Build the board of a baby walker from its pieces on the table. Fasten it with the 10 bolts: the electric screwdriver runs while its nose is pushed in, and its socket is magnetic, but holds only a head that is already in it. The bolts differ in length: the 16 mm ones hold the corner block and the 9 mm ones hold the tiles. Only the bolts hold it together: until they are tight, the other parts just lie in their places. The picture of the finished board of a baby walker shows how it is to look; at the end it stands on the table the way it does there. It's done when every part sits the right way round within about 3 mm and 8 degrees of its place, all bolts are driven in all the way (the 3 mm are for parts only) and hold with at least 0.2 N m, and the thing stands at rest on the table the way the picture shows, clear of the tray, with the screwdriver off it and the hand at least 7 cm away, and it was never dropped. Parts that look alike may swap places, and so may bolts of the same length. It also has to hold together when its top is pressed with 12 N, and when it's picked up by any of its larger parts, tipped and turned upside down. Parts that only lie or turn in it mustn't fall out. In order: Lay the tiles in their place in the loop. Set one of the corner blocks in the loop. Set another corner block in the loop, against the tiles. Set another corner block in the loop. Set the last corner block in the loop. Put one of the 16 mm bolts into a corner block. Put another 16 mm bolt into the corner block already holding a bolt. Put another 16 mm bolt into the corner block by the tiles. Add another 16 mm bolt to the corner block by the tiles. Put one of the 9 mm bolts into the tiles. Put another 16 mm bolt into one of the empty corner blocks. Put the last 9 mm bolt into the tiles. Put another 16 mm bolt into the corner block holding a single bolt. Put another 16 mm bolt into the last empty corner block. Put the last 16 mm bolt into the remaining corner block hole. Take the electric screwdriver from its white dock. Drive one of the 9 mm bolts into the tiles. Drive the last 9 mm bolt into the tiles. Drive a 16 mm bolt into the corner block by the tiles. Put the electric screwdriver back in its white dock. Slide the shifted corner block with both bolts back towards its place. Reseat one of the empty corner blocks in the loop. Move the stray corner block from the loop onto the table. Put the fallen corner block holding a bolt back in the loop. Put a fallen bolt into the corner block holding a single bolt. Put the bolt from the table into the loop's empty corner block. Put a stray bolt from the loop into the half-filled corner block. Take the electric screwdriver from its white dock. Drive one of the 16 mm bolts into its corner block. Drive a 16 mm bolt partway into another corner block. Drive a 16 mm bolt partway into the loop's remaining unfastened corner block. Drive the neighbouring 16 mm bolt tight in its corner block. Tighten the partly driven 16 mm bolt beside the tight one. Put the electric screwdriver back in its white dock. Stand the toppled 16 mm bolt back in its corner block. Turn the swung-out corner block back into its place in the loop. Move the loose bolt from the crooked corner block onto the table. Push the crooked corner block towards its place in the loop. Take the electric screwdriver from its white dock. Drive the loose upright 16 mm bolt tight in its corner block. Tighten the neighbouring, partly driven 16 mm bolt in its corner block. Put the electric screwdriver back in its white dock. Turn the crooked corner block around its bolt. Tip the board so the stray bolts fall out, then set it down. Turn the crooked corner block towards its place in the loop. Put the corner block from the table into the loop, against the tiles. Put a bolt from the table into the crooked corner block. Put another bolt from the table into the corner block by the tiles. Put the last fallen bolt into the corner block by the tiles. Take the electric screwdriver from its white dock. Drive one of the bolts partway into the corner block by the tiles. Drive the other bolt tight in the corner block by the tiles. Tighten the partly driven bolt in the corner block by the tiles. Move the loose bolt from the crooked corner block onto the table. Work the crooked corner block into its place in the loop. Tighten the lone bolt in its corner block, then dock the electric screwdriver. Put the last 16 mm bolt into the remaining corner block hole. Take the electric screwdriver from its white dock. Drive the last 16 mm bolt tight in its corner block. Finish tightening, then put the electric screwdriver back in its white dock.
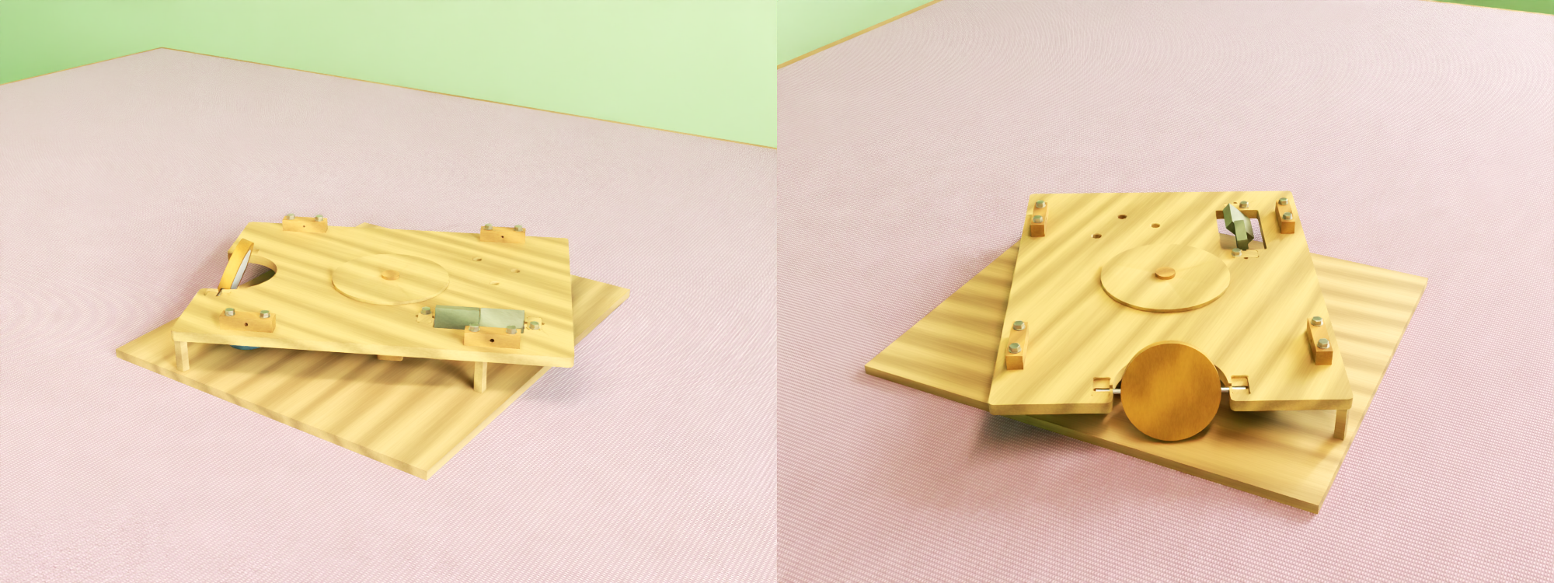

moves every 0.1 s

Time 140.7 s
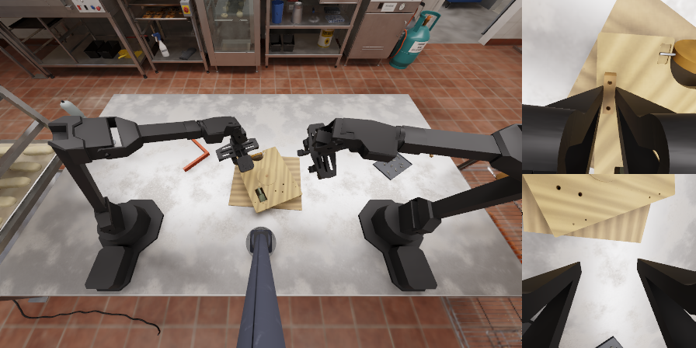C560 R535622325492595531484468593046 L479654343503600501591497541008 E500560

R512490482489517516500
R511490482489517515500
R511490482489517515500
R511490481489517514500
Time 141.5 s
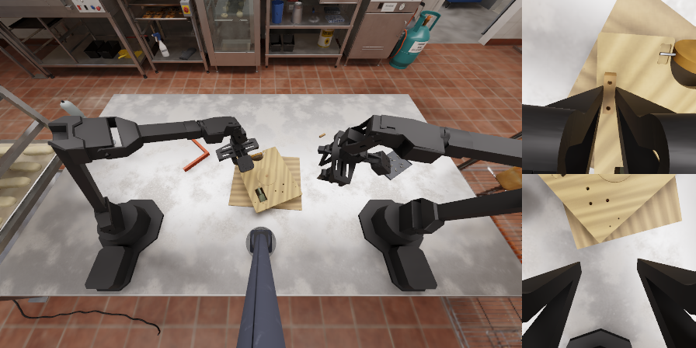C560 R542620313475596514525493596046 L479654343503600501591497541008 E500560

R503494494496506506500
R502495496498503504500
hold
hold
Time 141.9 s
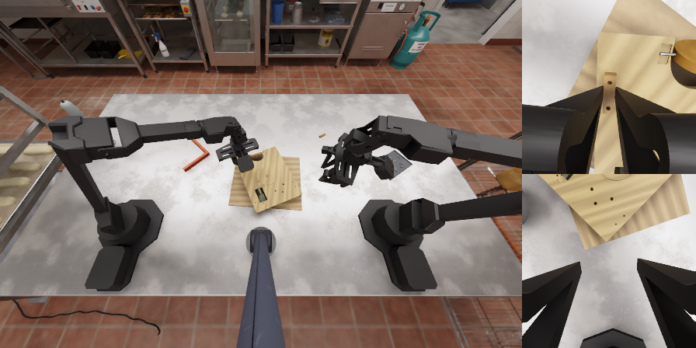C560 R542619312472595511530498595046 L479654343503600501591497541008 E500560

R500495500
hold
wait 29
L502497500500501500500
L503496500500501501500
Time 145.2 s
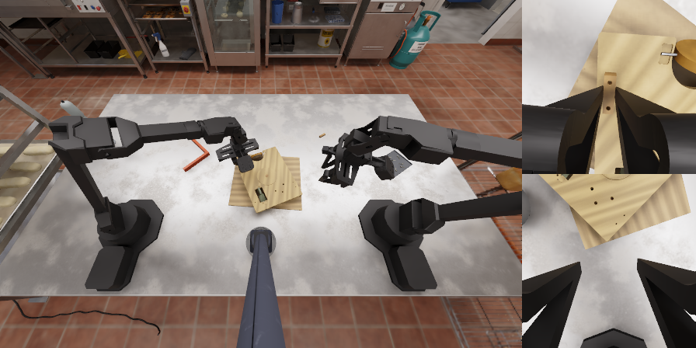C560 R543620312472595511531498595046 L479654343503600501591497541008 E500560

L504495500499500502500
L505493501500500502500
L505494501500500501500
L503496501
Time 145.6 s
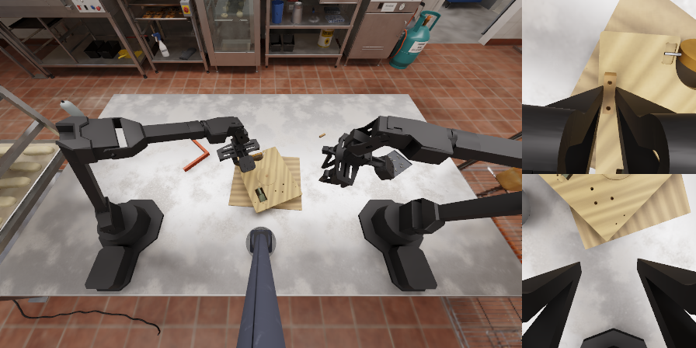C560 R543620312472595511531498595046 L479654342499600499591501541008 E500560

L502498500500500500500
L502498501
L502500501
L503500501
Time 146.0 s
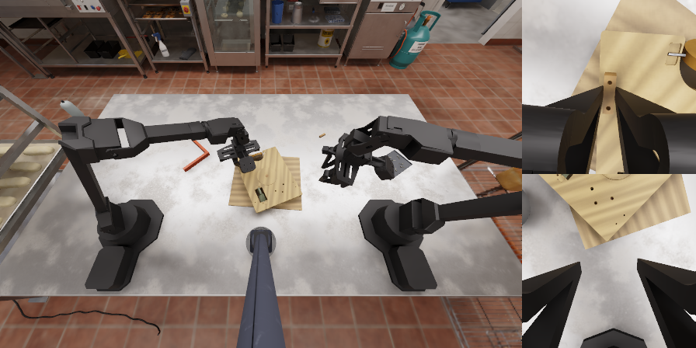C560 R543620312472595511531498595046 L478656342498600499591502541008 E500560

L503500501
L503500501
L502500501
L502500501
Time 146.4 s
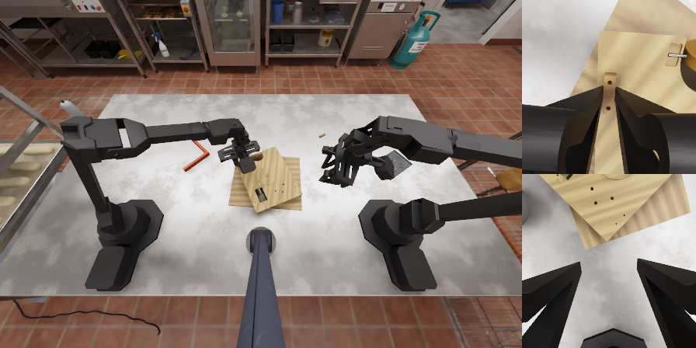C560 R543620312472595511531498595046 L479656342498600499591502541008 E500560

L502500501
L502500501
hold
L501499500
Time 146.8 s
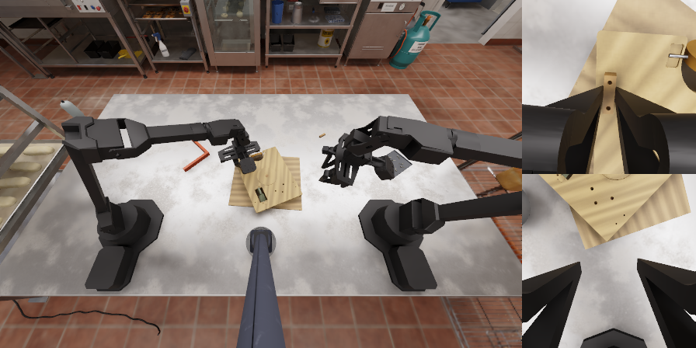C560 R543620312472595511531498595046 L479657343498600499591502541008 E500560

L501499500
hold
hold
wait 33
R498494503 L501497500501500499514
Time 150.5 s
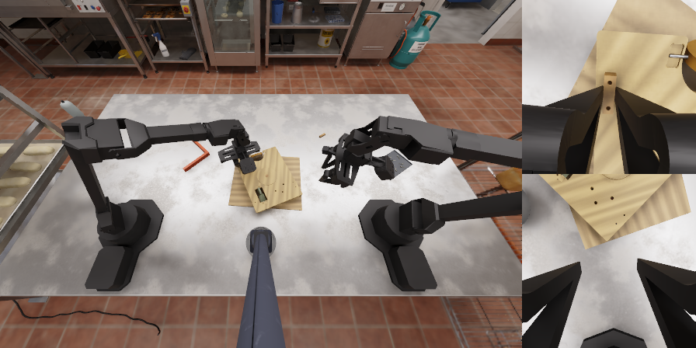C560 R543620312472595511531498595046 L479657343499600499591502541008 E500560

R496495509500502502500 L502493501501500498510
R493497519500504502500 L503490502
R491500531501507501500
R491503544501509501500 L504486502
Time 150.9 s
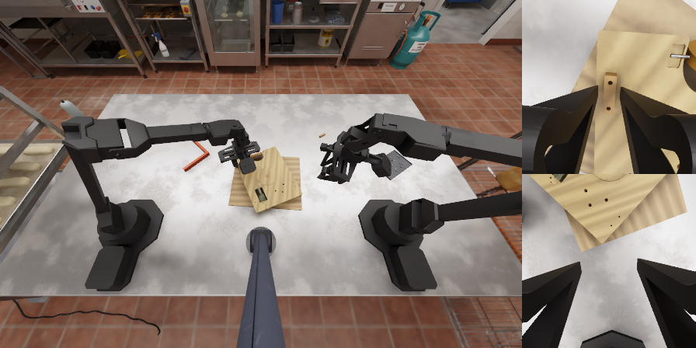C560 R542621316473596511534498594046 L479658342498600499591502541018 E500560

R492506555501512500500 L505477503502500496500
R495509563501513500505 L506466504
R499510567500514500500 L504453506503502495500
R503511567500513500500 L499444510503506495500
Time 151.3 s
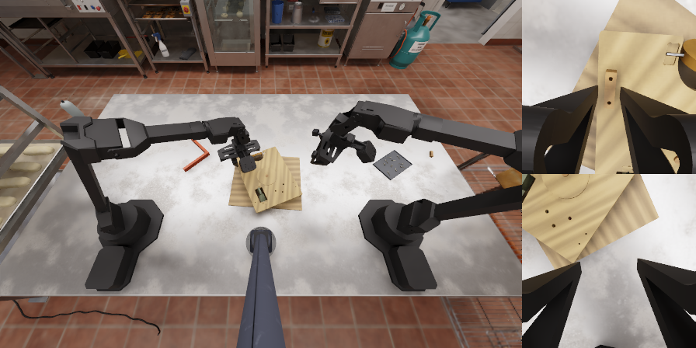C560 R541625334478596514546497589046 L479654343498600499592502540018 E500560

R508512567500513500500 L489448517503512494500
R511513565501513500505 L480456524504517494512
R514514564501513500500 L476465528505520493500
R516514563501513500497 L473472528506521493500
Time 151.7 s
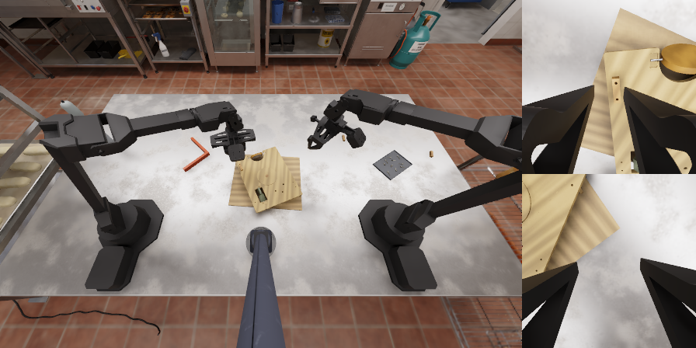C560 R546632354482597516558497581051 L474643348501600501597499523029 E500560

R520515562501512500500 L473477526506521493500
R523516561501512500500 L474479524506521494500
R528517559501512500500 L473480523507521494500
R531518557501512500500 L472480522507522495500
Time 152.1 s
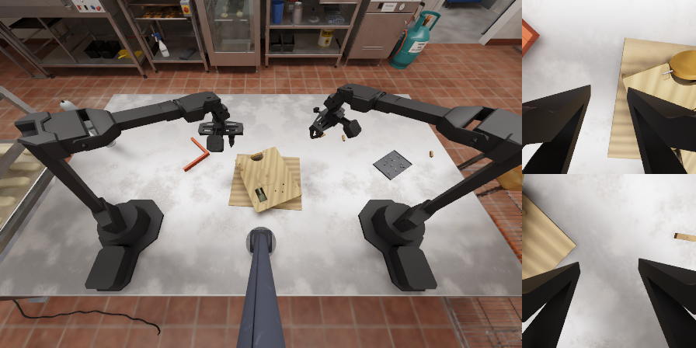C560 R554639372487598517569497573048 L465640356506600504600495497030 E500560

R535518555501511501500 L471480521508522495500
R537520553501511501500 L470481520508522496500
R538522550501510501500 L470481519509521496500
R535524543500509500500 L470481518509521497500
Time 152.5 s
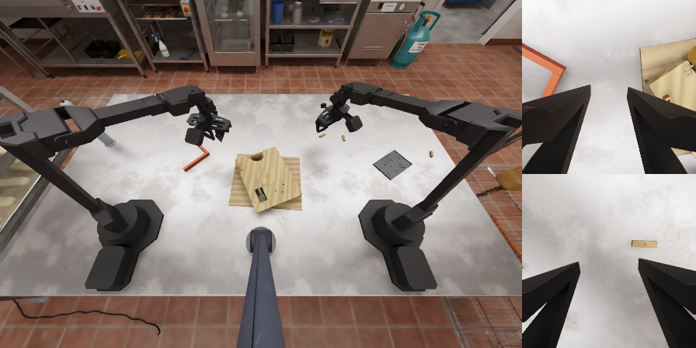C560 R566648387490598517577497564048 L455638362509599508595494470030 E500560

R527525530500507500500 L470480517510521497500
R518523518 L470481516510520498500
R508518510501502501500 L472482514509518498500
R502513505 L476484511508516499500
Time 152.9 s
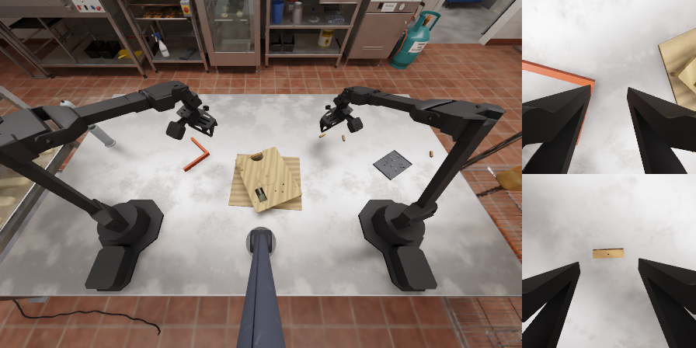C560 R574657395491598516581497559048 L445635367512598513585497447030 E500560

R500508502 L482486509507512499500
L488487506506508498500
hold
R500498501
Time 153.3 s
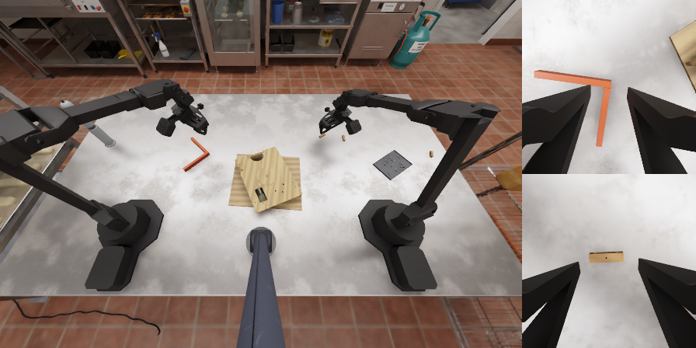C560 R574660395491598516581498559048 L440635369513598515578499438030 E500560

L499489502503500498500
hold
hold
hold
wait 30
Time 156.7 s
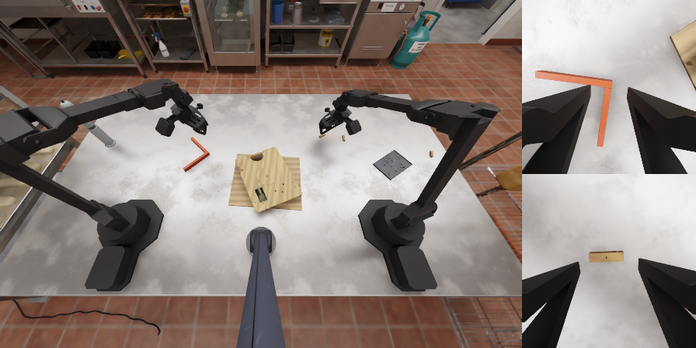C560 R574660395491598516581498559048 L440634369513598516578499438030 E500560

R500496502501500501503
R499493502503501501500
R499490503506501503495
R498491504509501505500
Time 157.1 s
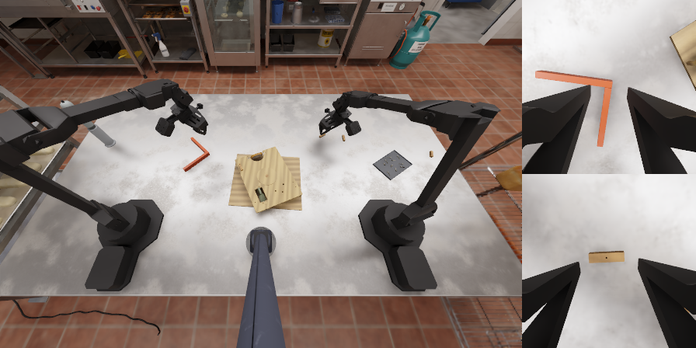C560 R574661395491598517581498558046 L440634369513598516578499438030 E500560

R498492504511501506500
R498498504511501506500
R499506503
R498508503
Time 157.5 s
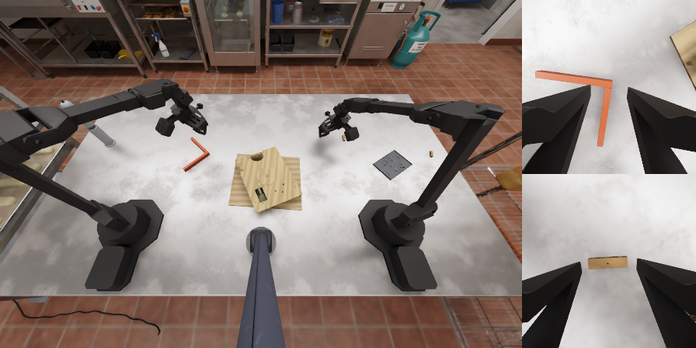C560 R574664395486596525582497558046 L440634369513598516578499438030 E500560

R497507504504500502460
R497505503502500502460
R498503502501500501460
R498499501501500501463
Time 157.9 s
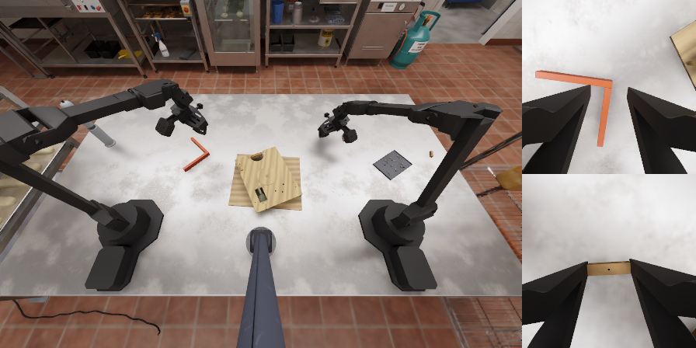C560 R573666395485595526582497558033 L440634369513598516578499438030 E500560

R499499501
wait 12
R499497501
R499486504502500501500
R497472506504500501500
R490461505502497503500
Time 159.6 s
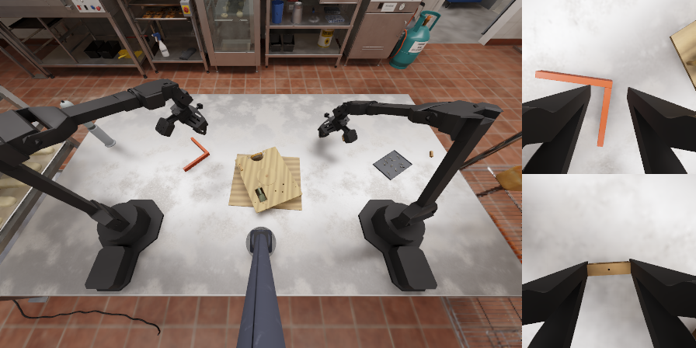C560 R573666395485596526582497558033 L440634369513598516578499438030 E500560

R480453503501493505500 L501490502
R468461498497488507500 L505491503502498498500
R459475492494485509500 L510491504502496497500
R454485489493482510500 L516490504501492495500
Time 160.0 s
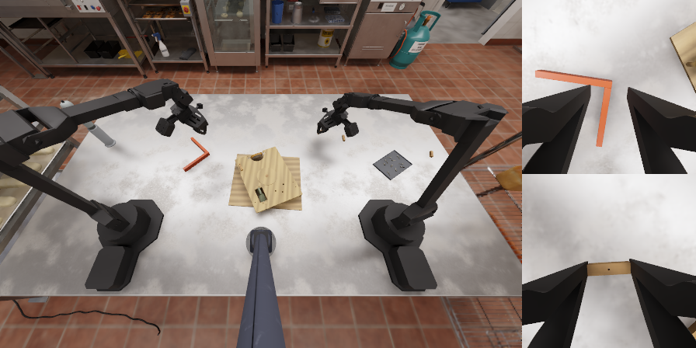C560 R567658393478596519575504566033 L440634369513598516579499439030 E500560

R453493487492482511500 L522489503501488494500
R453494487492482512500 L527488502500484492500
R453491487493482513500 L531486501500482490500
R453489487494482514500 L534484501500481489500
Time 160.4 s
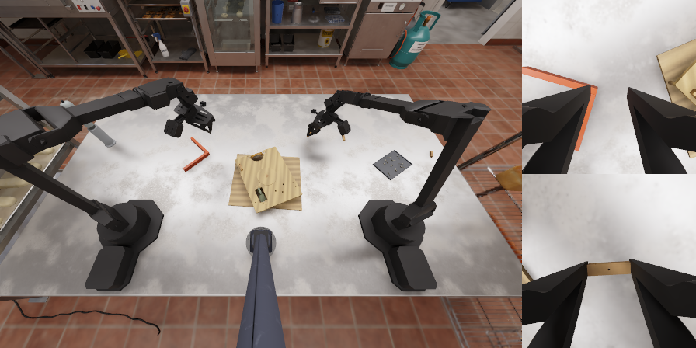C560 R553658388465594503558519579033 L447633369517597517588493454030 E500560

R453488486495482515500 L535483501500480489492
R453486486496482515500 L535482501499480489500
R454485486496482516500 L535482500498480488500
R456483485497483516500 L534482499498480488500
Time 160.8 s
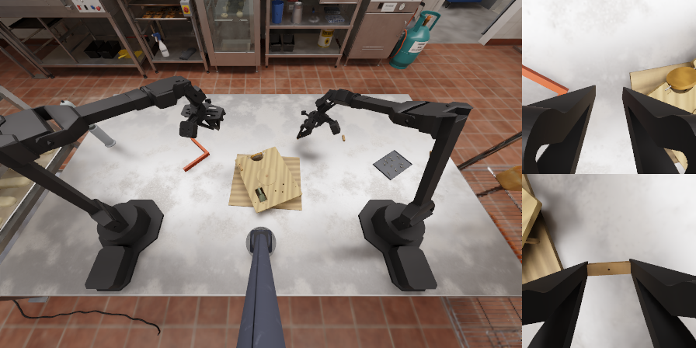C560 R539656383453587488537531588033 L457630369522596519596482476022 E500560

R458482484497483517500 L534483498497480488500
R460480485498483518500 L535483496497480488500
R460479485499483518500 L535482494496480488500
R461477485499484519500 L535481493496481488500
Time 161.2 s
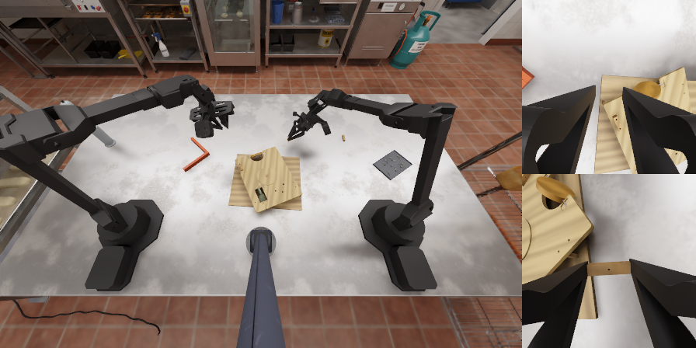C560 R527653377442577475513539591033 L466627367528594520596471502022 E500560

R462476485499484519500 L535481493495481488500
R464475485500485520500 L534482493495481487500
R465475486500485520500 L534482492495481487500
R467474486501486520500 L534482490494481487500
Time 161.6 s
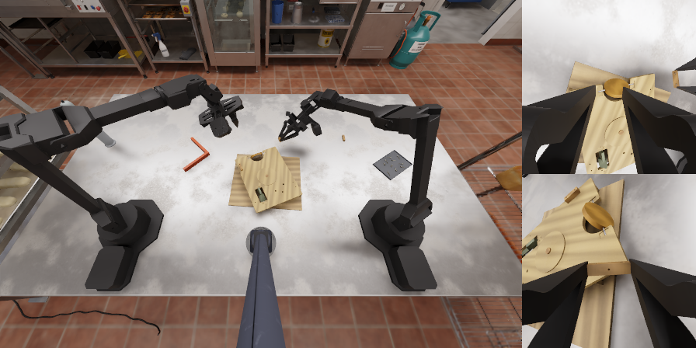C560 R517648371434565463489541591033 L476624364534592520588461526022 E500560

R468473486501486521500 L535481489493482488500
R470471485502486521500 L535481488493482488500
R472471485502487522500 L534482488493482488500
R474471486502487522500 L533484488493483488500
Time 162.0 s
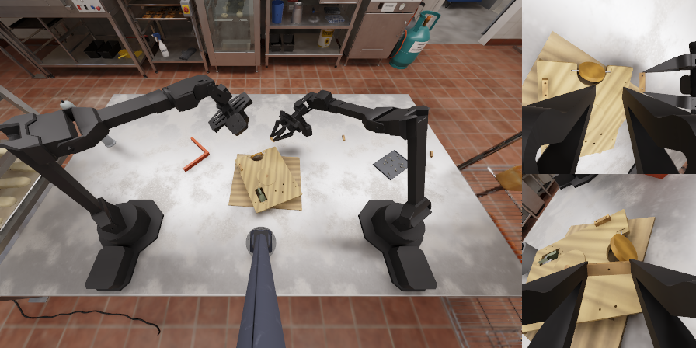C560 R508643366428550452466535587033 L486621360540590520575456548022 E500560

R475472487502488522500 L532487489493485489500
R477473488502489521500 L530494493494488490500
R480474489502491519500 L527499496496491492500
R483475490502493517500 L522503499498495494500
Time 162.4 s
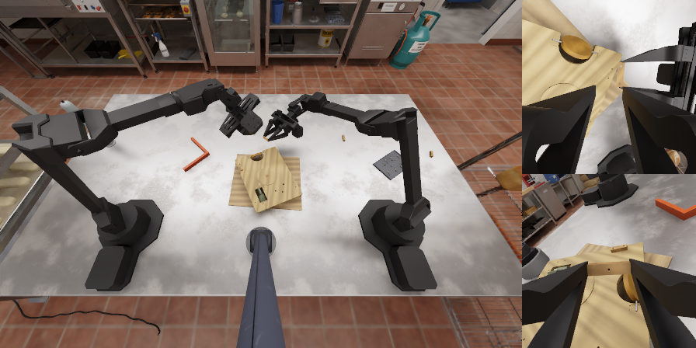C560 R501637362426535443449525582033 L494621357545587519563454563022 E500560

R486476492502494515500 L516503501
R489478494502495514500 L511499502
R491480495502495512500
R492482496502496511500
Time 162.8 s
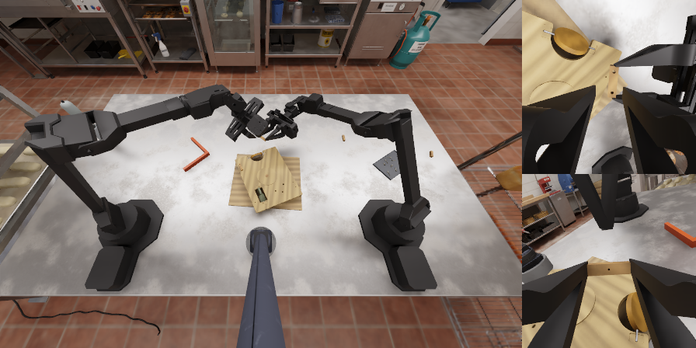C560 R498633359425526439441517579033 L497624357545587518561455565022 E500560

R493483496501497509500
R494485497501498507500
hold
hold
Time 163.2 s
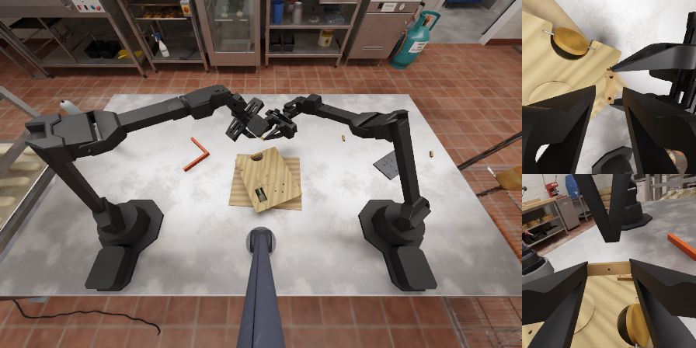C560 R497632358425522437439514578033 L497624357545587518561455565022 E500560

hold
hold
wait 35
L505491501501500497503
L506494502
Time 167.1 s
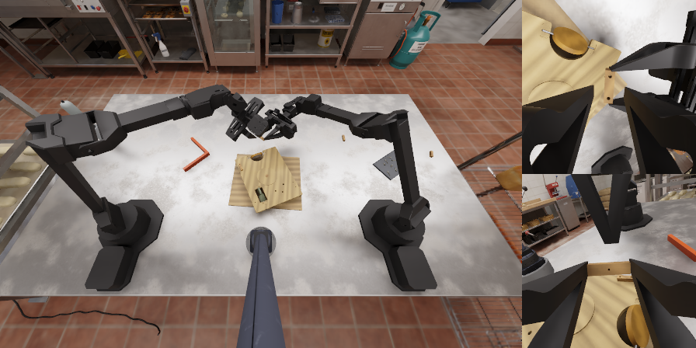C560 R497632358425521437439514578033 L498624357546587518561454565025 E500560

L508497503501500497496
L509500504
L510501504501501498500
L511500503
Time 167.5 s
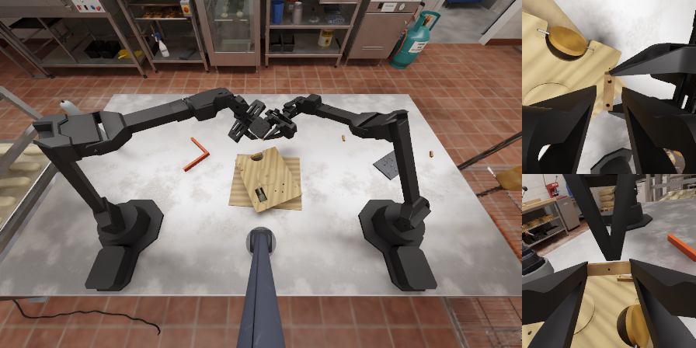C560 R497632358425521437439514578033 L499627358545587518561455565021 E500560

L510498502501501498479
hold
hold
L506491500
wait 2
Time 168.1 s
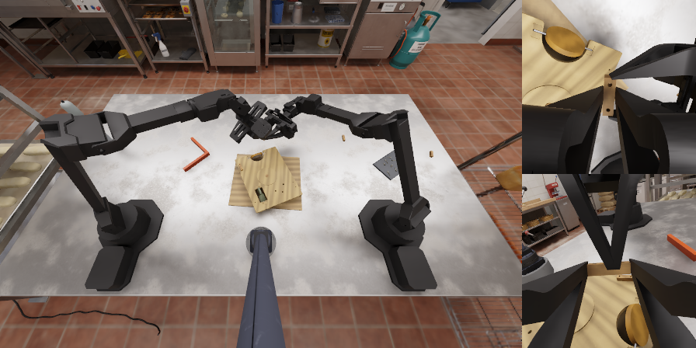C560 R497632359425521437439514578033 L500629359545587518561455565008 E500560

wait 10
R497490499502499503514
R498487500502500503513 L504488501502500497500
R499485501 L502485501
R500485501
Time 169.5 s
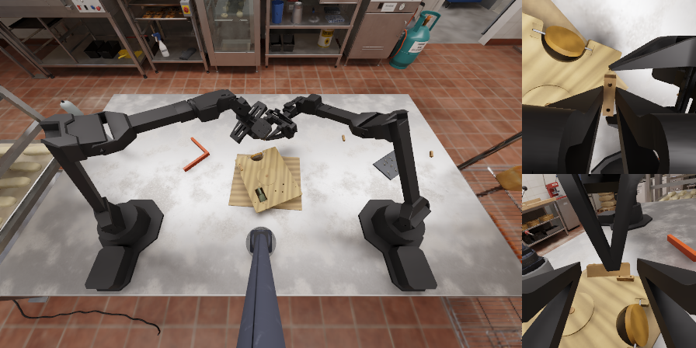C560 R497632359425521437439513578046 L500629359545587518561455565008 E500560

R501485502
R505483506
R510481510502500502500
R518479514502501498500
R523480515502503493500 L501483502
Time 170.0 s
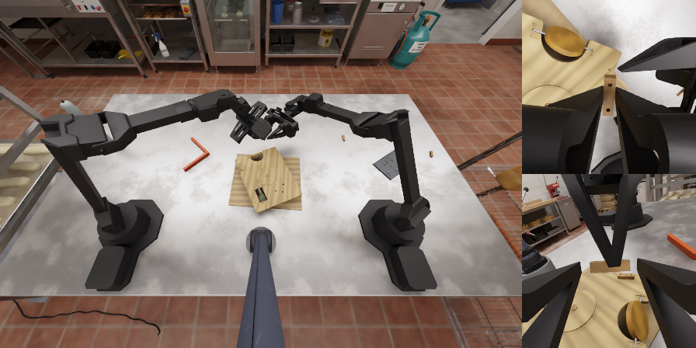C560 R499631360426522437439515578046 L500629359545587518561455565008 E500560

R524482512502504488500 L498477501
R521483507502506485500 L496470498
R516487500502506482500 L494469487501502499500
R513491496502506481500 L495472473500504501500
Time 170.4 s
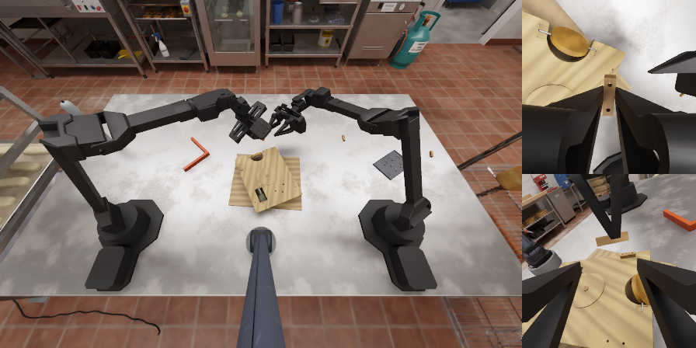C560 R506632363427534440447528580046 L499628358544588517562457565008 E500560

R512492495502507481500 L499488458499507506500
R513492495502508481500 L502508445497510510500
R515492496503509481500 L503517440496512513500
R516492497504509482500 L502520441496512513500
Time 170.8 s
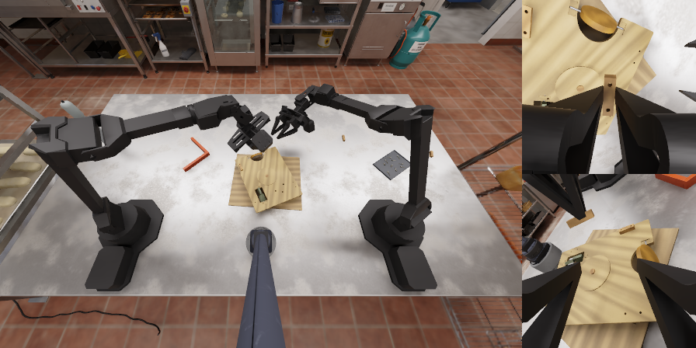C560 R511635362433550446463541583046 L499630343536593510572466561008 E500560

R518492498504509482500 L498521443497511514500
R519493499504510483500 L495525444498511515500
R520492500505511483500 L491525443499512515500
R521491501506512483500 L490526444499512515500
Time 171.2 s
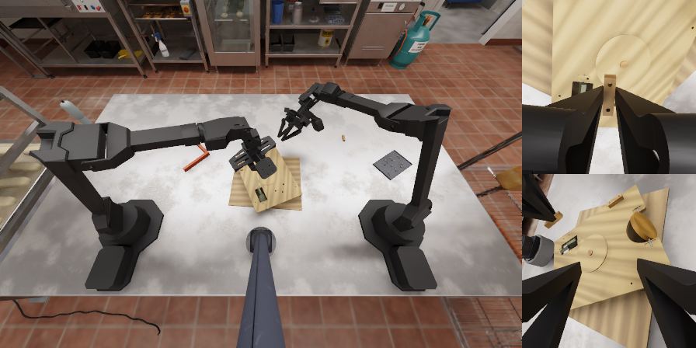C560 R517637362440565453483547587046 L498638325521598503583481552008 E500560

R521491501506513483500 L488527448499511514500
R522491501507513484500 L488528454500509513500
R523490502507513485500 L490527467500507510500
R525489503508514485500 L493524479501505506500
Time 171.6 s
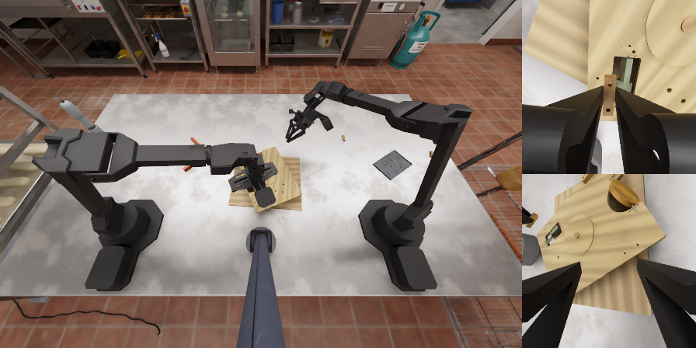C560 R524639362449578463506545589046 L495648309506600500590494542008 E500560

R526489505508514486500 L496519491
R526489505509515486500 L499514497
R526488506510515487500
R526487506511515488500
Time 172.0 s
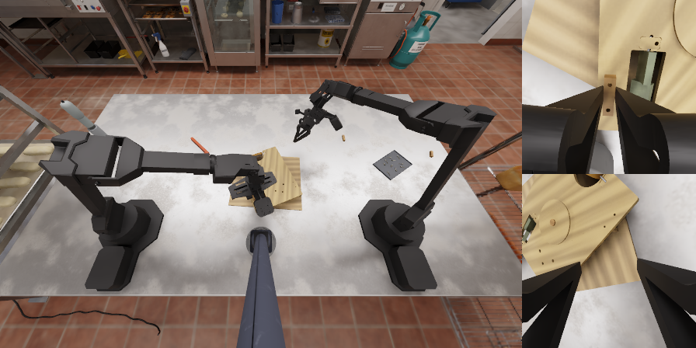C560 R533640364460588476529537588046 L493654307503600500592497540008 E500560

R527486507511515489500
R528485507512516489500
R528484508512517490500
R528483509513517490500
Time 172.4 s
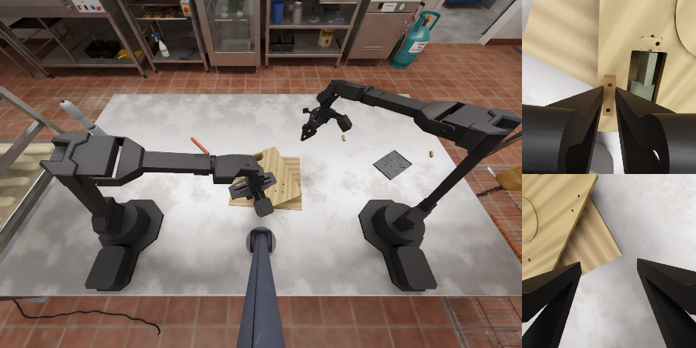C560 R542639366470595491550523583046 L493654307503600500591497540008 E500560

R528483509514516492500
R529482508515516492500
R527482508515514494500
R523482507513513495500
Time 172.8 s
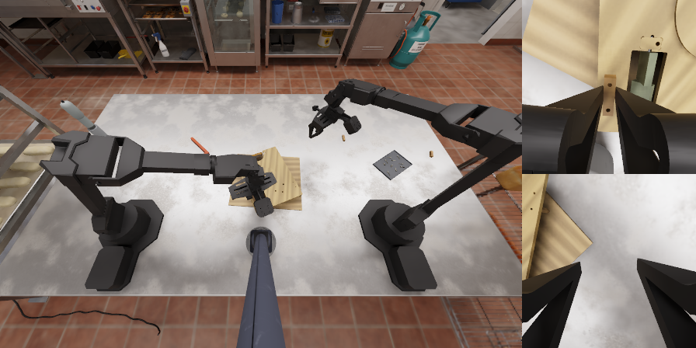C560 R551637369481598508567507574046 L493654307503600500592497540008 E500560

R518484505511509497500
R513485504509507498500
hold
R503488501
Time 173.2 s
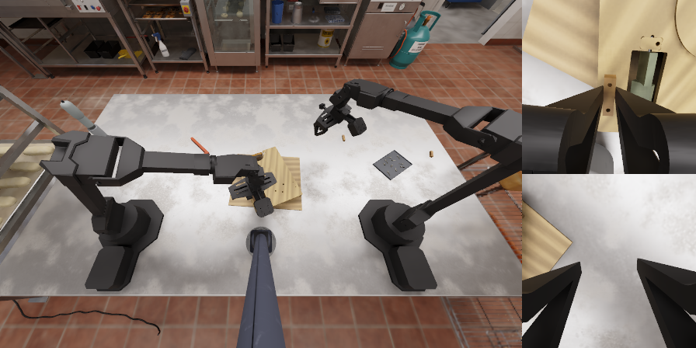C560 R556635370487598517574498567046 L493654307503600500592497540008 E500560

hold
hold
hold
hold
hold
hold
hold
hold
hold
hold
hold
hold
hold
hold
hold
hold
L502497500
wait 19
L502498500
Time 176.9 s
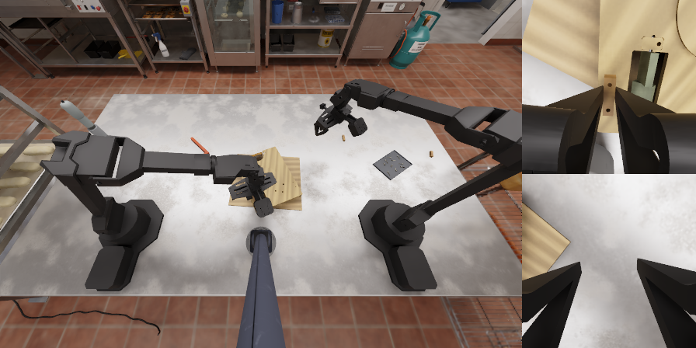C560 R557635370487598517574498567046 L493655307503600500592497540008 E500560

L503500500
L503501499
L503502499
L502501498
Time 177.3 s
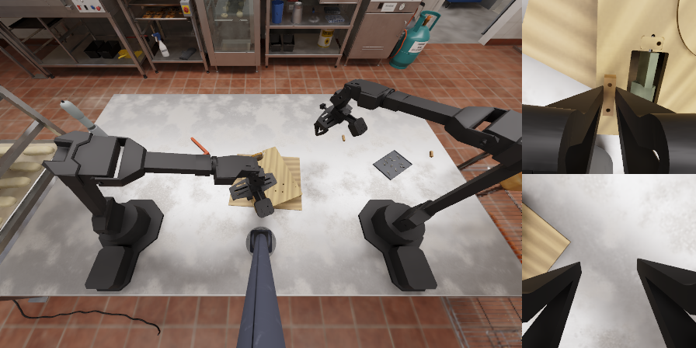C560 R557635370487598517574498567046 L494656307503600500591497540008 E500560

hold
L502500499
hold
hold
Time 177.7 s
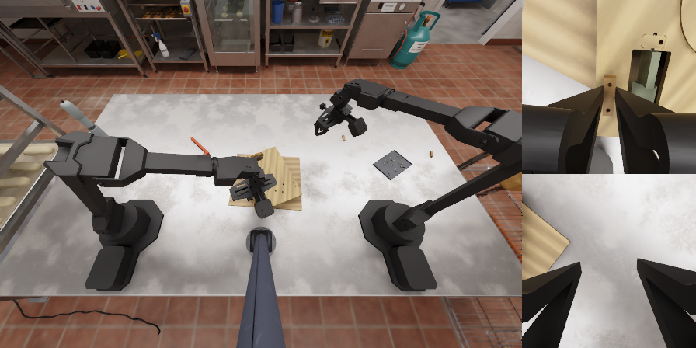C560 R557635370487598518574498567046 L494657307503600500591497540008 E500560

L501499500
hold
L501499500
hold
L502499500
